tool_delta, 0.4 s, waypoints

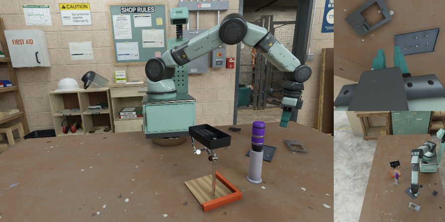R 518 268 765, -8 99 6, -61 0 -79, 22. Camera 391, -1 24 97, 100 4 0

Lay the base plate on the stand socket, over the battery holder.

R537436580497511465500
